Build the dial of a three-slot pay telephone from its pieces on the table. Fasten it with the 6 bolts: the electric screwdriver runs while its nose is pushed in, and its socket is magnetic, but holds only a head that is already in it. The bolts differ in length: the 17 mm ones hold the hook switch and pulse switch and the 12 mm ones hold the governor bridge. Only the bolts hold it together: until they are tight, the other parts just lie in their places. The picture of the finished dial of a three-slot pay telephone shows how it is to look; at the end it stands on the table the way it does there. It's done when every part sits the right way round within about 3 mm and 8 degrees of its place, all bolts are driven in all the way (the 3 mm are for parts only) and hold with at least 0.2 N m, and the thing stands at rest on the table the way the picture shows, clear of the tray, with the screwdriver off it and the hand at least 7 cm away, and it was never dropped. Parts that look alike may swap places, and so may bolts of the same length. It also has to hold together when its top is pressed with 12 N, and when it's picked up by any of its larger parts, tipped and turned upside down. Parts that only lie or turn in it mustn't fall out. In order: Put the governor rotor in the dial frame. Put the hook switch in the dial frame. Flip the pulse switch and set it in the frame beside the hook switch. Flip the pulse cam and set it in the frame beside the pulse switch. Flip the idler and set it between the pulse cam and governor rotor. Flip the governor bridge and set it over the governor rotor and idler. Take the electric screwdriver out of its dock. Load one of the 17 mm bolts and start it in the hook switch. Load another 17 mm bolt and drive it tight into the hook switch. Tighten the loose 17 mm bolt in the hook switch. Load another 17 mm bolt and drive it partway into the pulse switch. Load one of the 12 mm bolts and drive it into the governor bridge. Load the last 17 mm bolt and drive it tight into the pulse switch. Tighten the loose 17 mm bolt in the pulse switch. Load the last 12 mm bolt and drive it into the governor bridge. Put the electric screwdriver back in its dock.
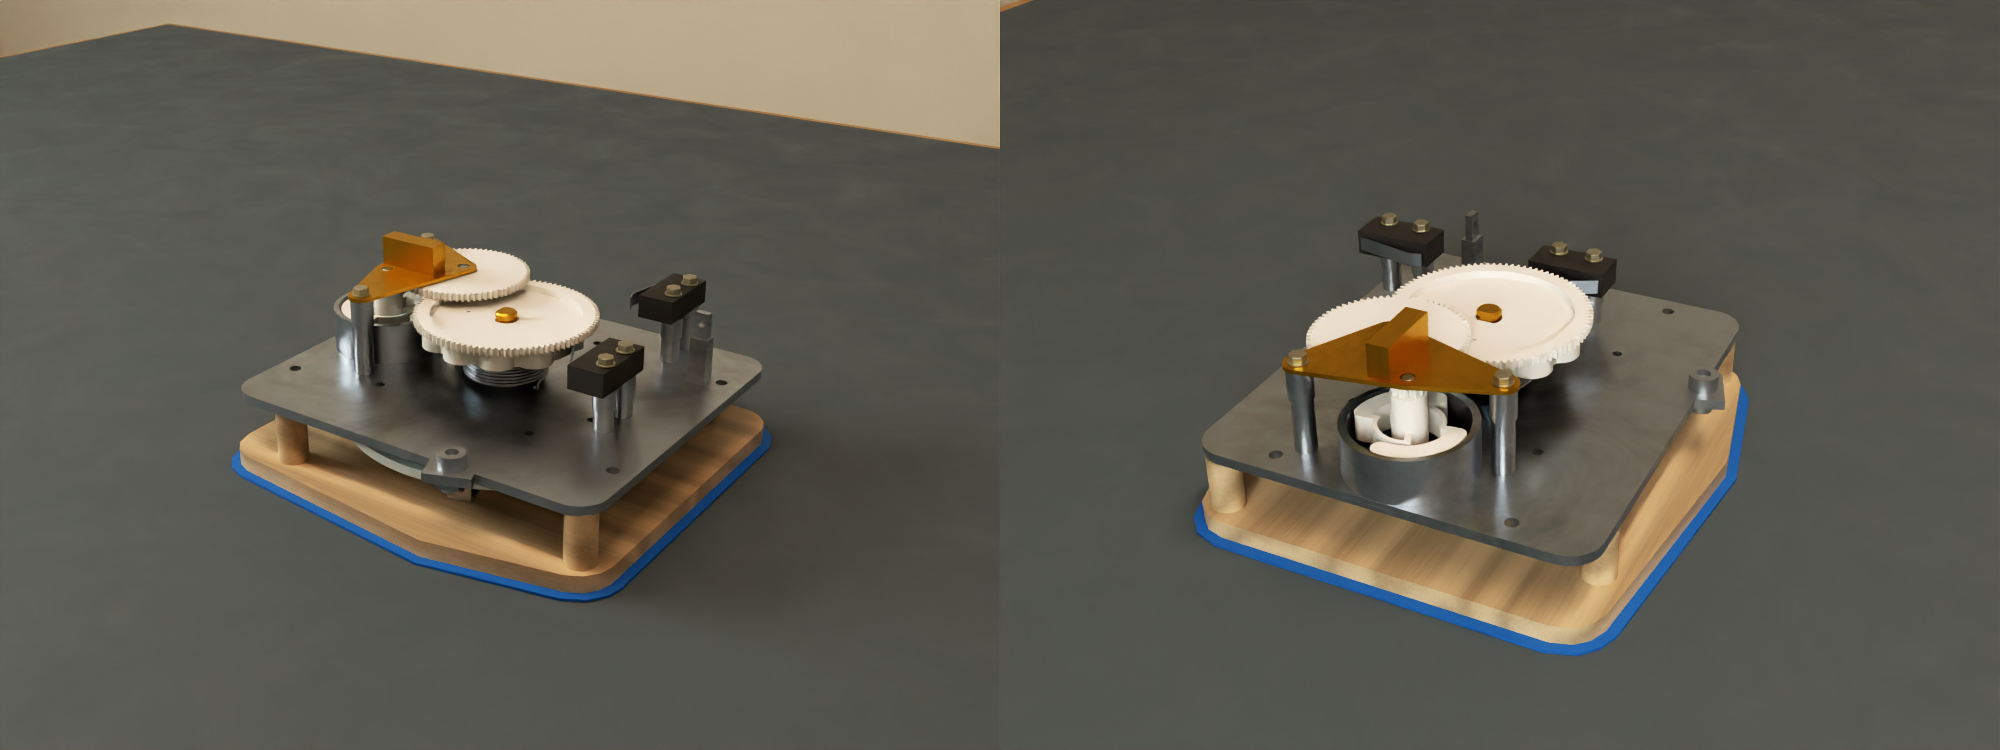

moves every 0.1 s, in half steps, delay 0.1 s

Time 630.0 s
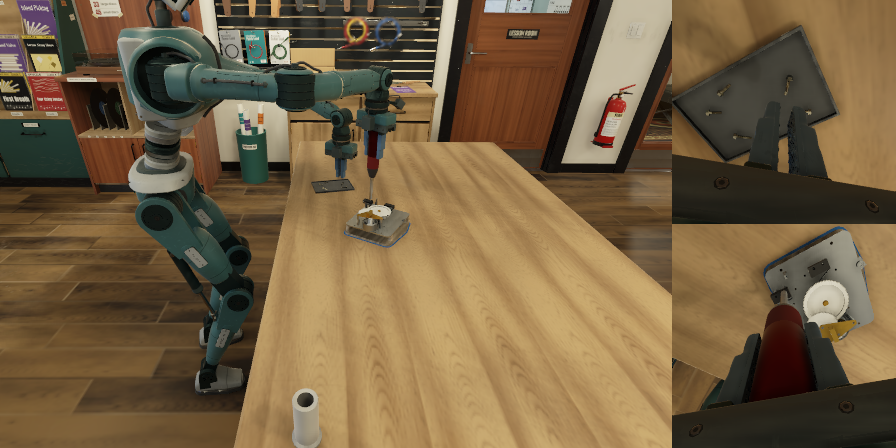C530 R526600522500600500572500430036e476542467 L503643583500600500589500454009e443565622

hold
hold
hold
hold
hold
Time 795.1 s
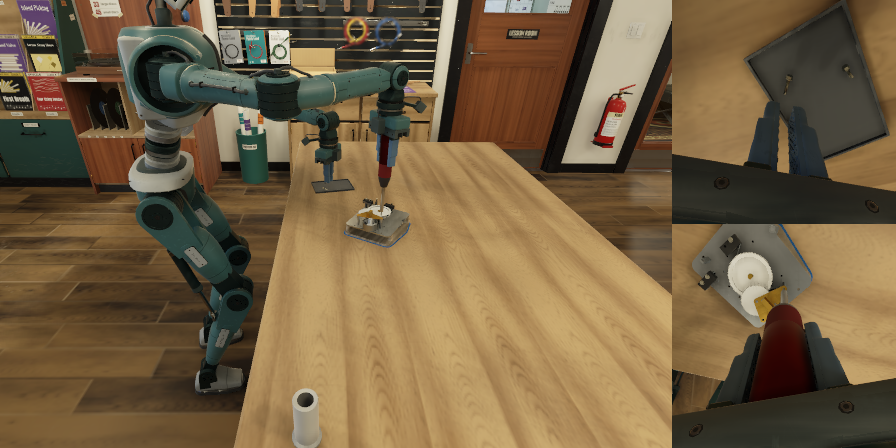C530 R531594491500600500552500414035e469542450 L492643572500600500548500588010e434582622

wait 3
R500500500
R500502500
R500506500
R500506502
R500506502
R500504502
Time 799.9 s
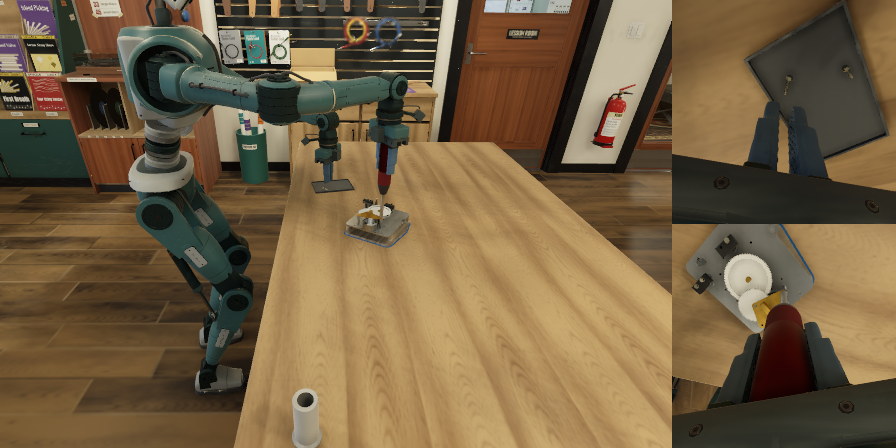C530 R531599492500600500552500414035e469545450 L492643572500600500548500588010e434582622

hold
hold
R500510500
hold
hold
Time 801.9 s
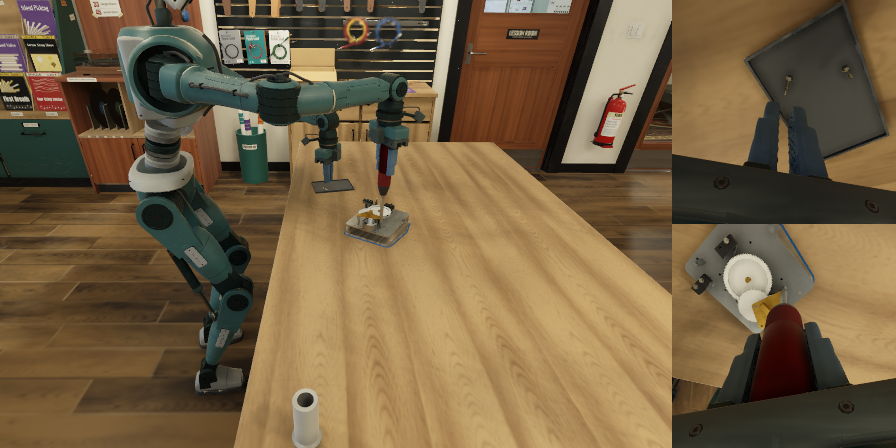C530 R531600492500600500552500414035e469545450 L492643572500600500548500588010e434582622

hold
R500510500
hold
hold
R500510500
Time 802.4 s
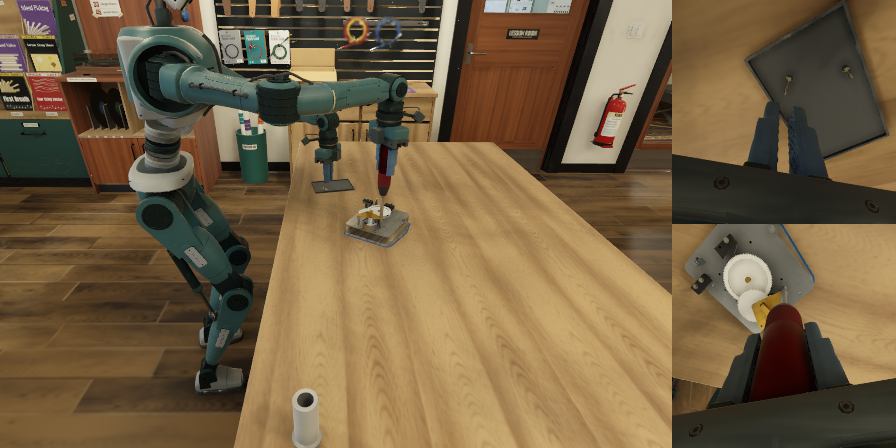C530 R531600492500600500552500414035e469545450 L492643572500600500548500588010e434582622

hold
hold
hold
hold
R500512500
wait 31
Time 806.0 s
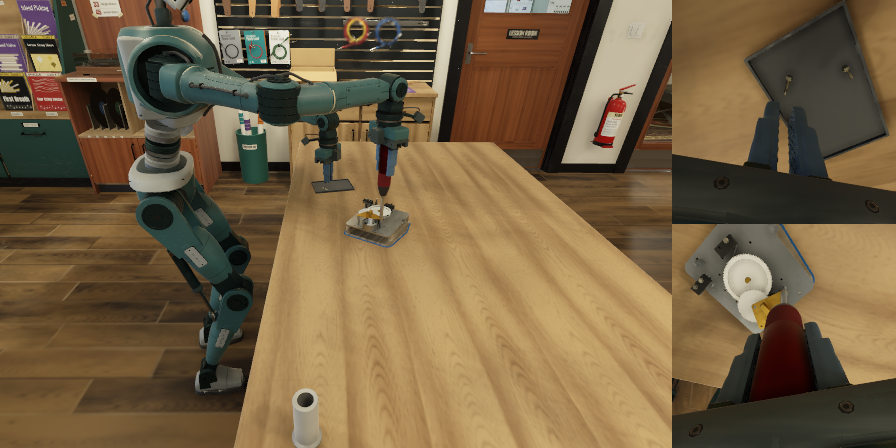C530 R531600492500600500552500414035e469545450 L492643572500600500548500588010e434582622

hold
hold
hold
hold
hold
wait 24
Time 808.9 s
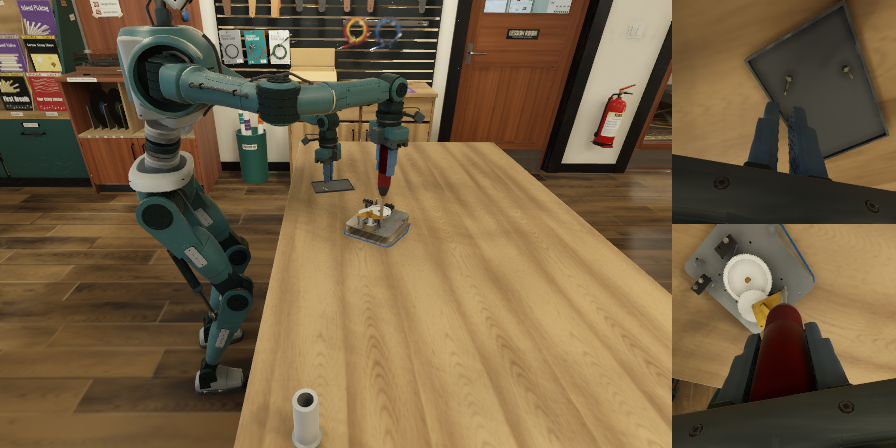C530 R531600492500600500552500414035e469545450 L492643572500600500548500588010e434582622

hold
hold
hold
hold
hold
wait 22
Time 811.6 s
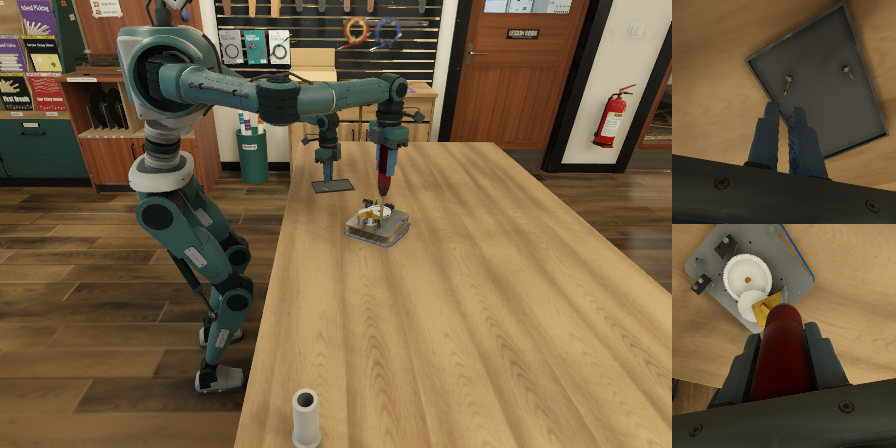C530 R531600492500600500552500414035e469545450 L492643572500600500548500588010e434582622

hold
hold
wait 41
R500510500 L498502500500492500490
R500506500 L494506502500474500500e498504506
R500498500 L490510505500454502500
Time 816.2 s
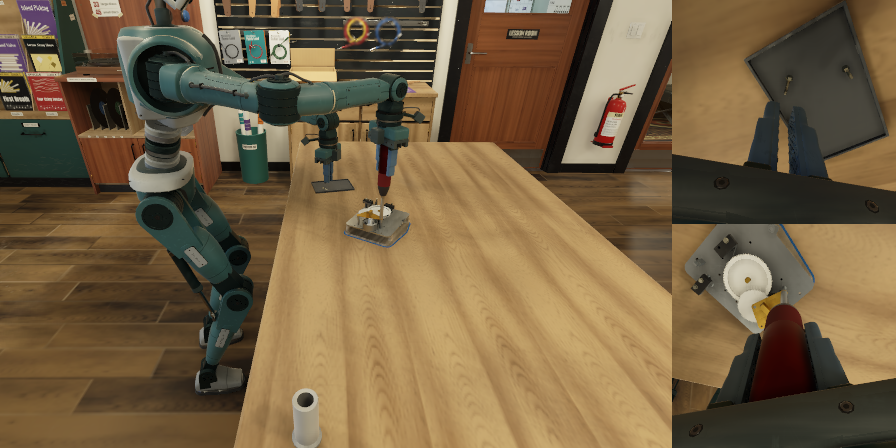C530 R531600492500600500552500414035e469545450 L491643572501600500547500588010e434582622

R500486500 L489510507500440502500
R500476500 L487510507500434500500
R500460500 L487512509500430500500
R498450500 L485514507500438500500
R498456500 L490516507500460500500
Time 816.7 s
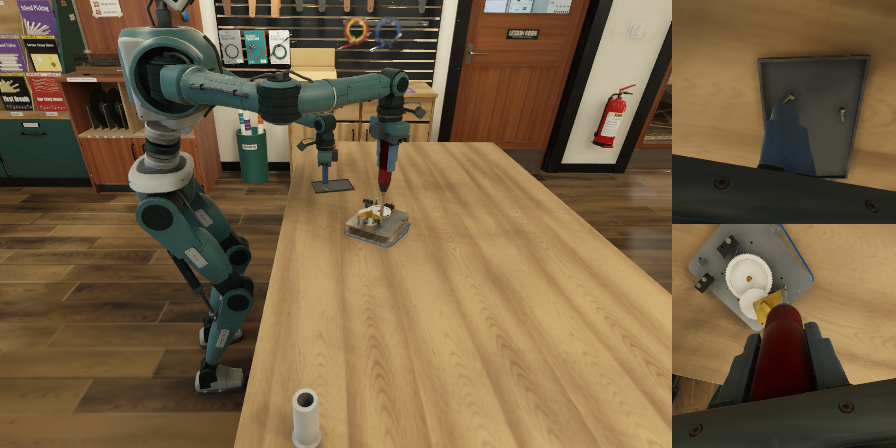C530 R532596491500600500552500414035e469544450 L489646574500600500497500600000e431586623

R500466500 L494518502500480500500
R500478500 L498516502
R500486500 L498514500
L500510500
L500506500
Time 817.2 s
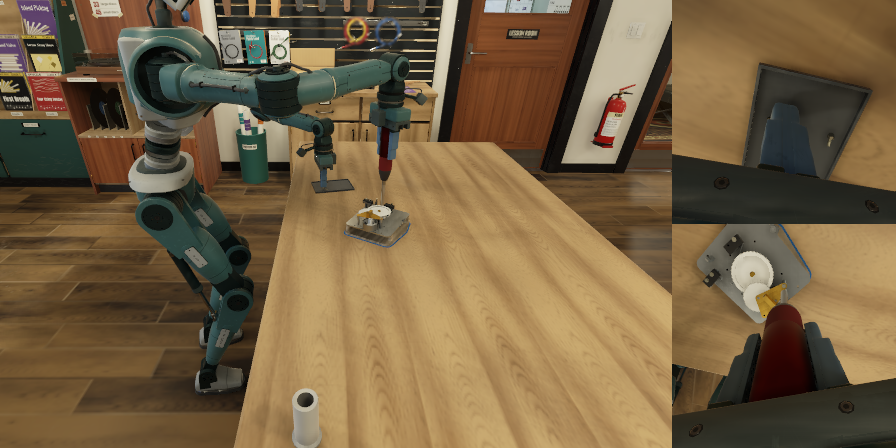C530 R531588491500600500552500414035e469541450 L487650575500600500477500597000e429589623

hold
L498502502
L496502506
L495502510
L495502510
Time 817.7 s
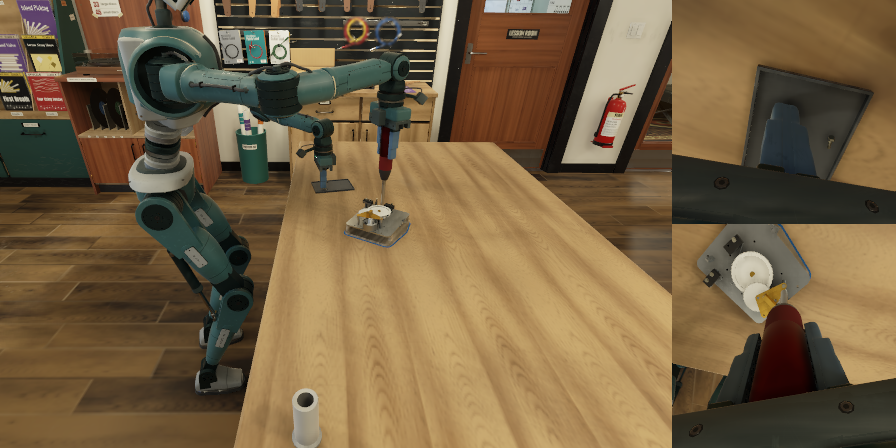C530 R531588491500600500552500414035e469541450 L487650575500600500477500597000e429589623

L495502508
L496500504
L496494502
L498488500
L500486500
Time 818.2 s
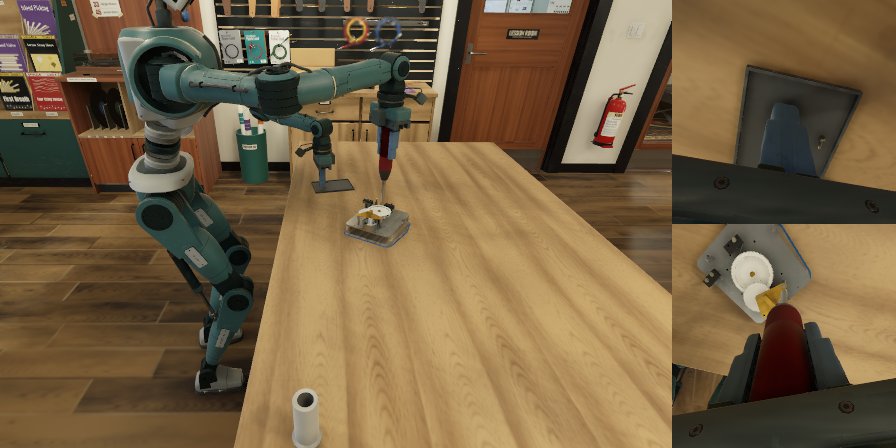C530 R531588491500600500552500414035e469541450 L486650577500600500477500597000e428590625

L500490500
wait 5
L500500500
hold
hold
hold
L500500500
hold
hold
hold
L500498500
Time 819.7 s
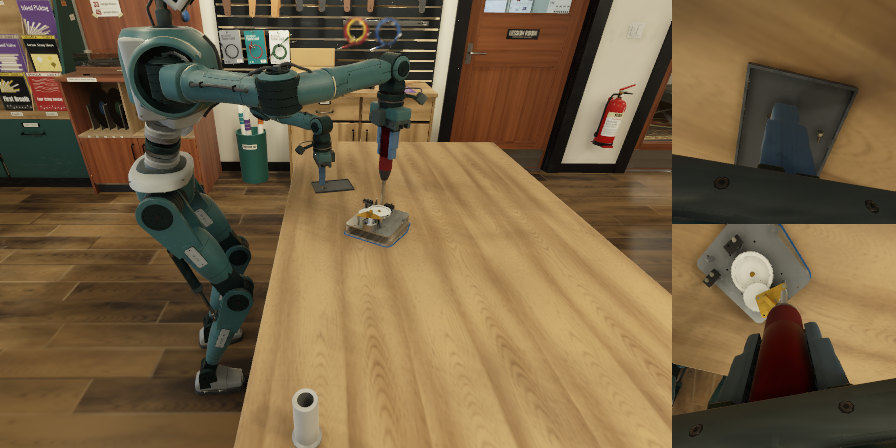C530 R531588491500600500552500414035e469541450 L486648577500600500477500597000e428589625

L500494500
L502490500500506500500
L502486498500512500514
L504486498500522500510
L506486496500532500500
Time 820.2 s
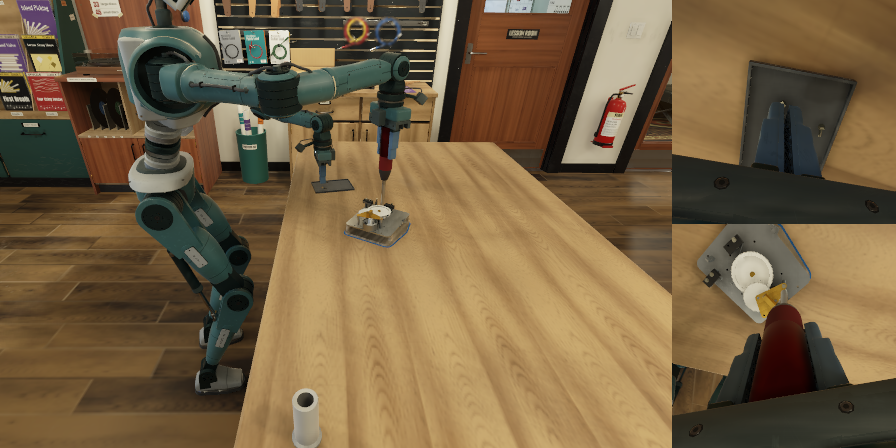C530 R531588491500600500552500414035e469541450 L486646577500600500483500599007e428588625

L510488493500544500500e516480501
L511492491500552500500
L513496493500554500500
L511496493500550500500
L510496495500542498500
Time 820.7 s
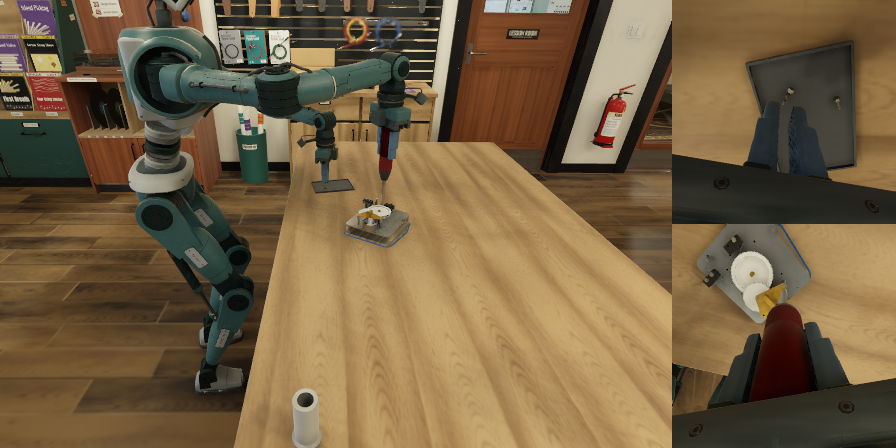C530 R531588491500600500552500414035e469541450 L489644575500600500525500597010e432584625

L508496495500536498500
L506500496500526500500
L504500496500516500500
L502498500500508500500
hold
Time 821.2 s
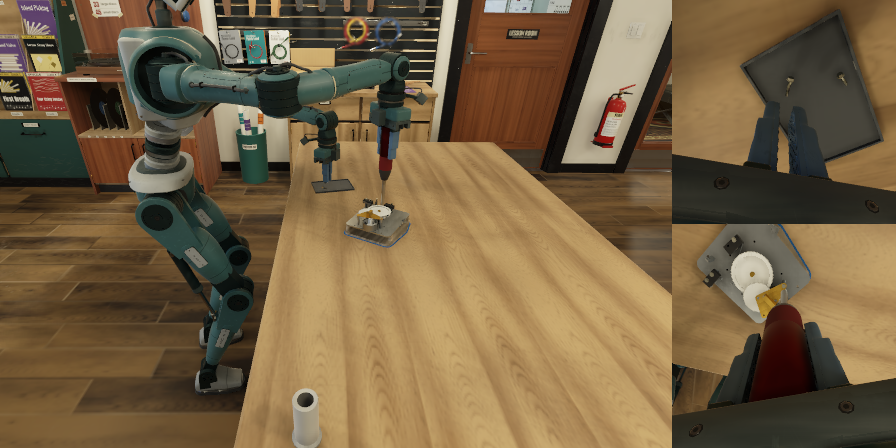C530 R531588491500600500552500414035e469541450 L491643574500600500548500588010e434582624

L500500502
hold
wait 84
L498502500
L498508500500498500500
L494518502500496500500
